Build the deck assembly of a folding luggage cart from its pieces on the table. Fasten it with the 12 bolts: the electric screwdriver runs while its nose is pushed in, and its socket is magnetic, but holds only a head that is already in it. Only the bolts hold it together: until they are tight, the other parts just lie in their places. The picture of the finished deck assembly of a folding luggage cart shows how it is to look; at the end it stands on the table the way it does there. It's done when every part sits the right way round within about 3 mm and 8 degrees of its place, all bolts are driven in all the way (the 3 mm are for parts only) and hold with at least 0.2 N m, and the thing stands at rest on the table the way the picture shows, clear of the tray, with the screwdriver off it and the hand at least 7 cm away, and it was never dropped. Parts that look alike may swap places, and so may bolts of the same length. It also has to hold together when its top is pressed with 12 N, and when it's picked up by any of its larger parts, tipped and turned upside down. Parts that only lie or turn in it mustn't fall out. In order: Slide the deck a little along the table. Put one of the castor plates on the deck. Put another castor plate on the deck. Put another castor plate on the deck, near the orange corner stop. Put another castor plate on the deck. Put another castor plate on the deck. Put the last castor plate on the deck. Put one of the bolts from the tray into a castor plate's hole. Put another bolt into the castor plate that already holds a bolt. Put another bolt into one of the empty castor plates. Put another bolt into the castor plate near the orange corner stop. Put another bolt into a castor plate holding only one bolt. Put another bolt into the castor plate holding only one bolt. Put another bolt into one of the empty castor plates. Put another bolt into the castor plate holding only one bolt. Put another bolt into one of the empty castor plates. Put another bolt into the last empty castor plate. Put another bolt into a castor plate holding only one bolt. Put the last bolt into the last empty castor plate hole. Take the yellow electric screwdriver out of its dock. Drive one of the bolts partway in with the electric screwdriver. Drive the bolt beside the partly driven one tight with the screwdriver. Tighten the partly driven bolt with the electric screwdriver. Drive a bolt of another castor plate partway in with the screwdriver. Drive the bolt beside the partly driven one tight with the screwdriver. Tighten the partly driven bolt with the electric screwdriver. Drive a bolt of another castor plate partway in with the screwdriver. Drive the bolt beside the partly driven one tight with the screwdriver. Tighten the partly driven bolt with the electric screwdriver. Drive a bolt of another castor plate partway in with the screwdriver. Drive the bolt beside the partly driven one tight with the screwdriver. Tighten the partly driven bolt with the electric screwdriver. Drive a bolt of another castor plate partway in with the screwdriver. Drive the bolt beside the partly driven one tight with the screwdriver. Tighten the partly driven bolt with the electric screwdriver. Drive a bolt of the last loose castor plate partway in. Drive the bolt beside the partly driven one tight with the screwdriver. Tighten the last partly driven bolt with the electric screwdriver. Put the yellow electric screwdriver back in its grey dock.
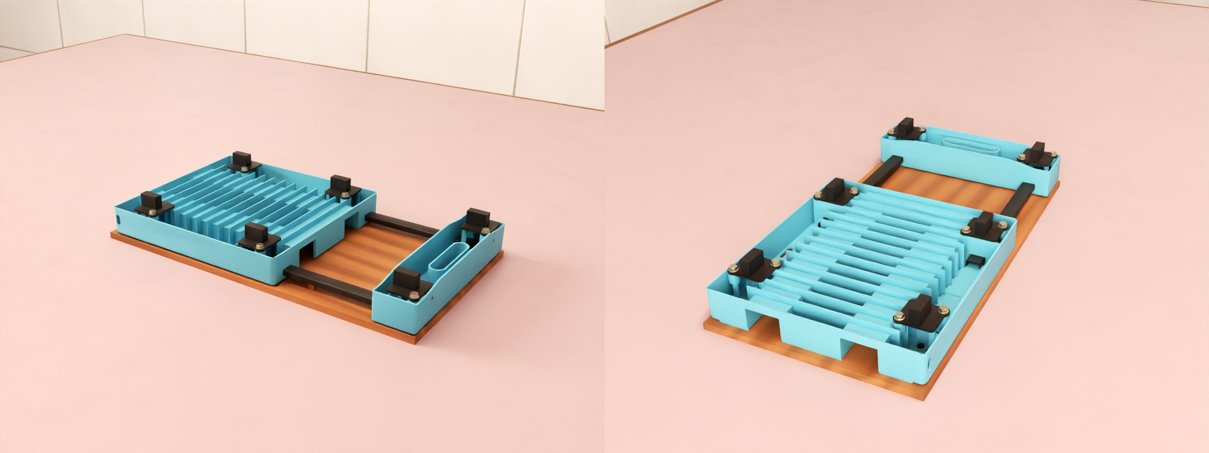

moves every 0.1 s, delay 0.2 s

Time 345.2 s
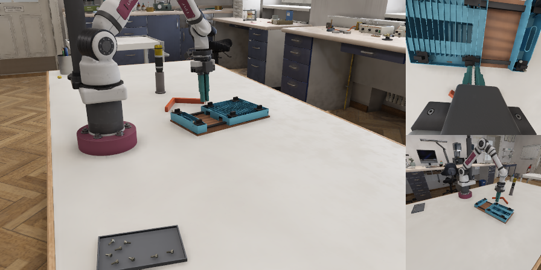C521 R501590566504600492417499444006

hold
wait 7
R500501500
hold
R500501500
R499501500
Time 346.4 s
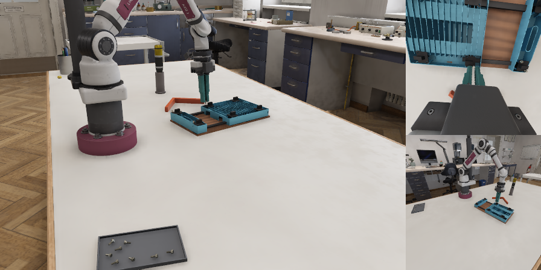C521 R501590566505600492417499444006

R499502500
hold
hold
R500501500
hold
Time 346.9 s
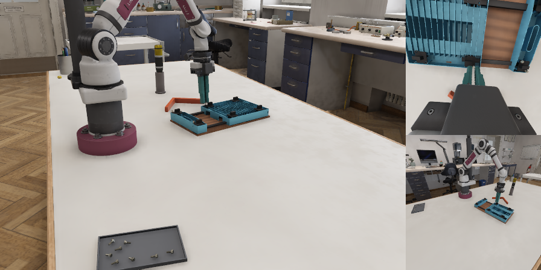C521 R501591566505600492417499444006

R500502500
R500502500
R500502500
hold
hold
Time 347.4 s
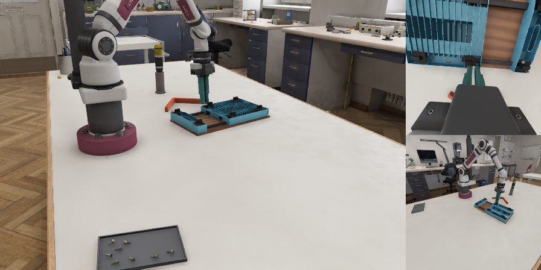C521 R501592566505600492417499444006

R499501500
hold
R500501500
R500501500
hold
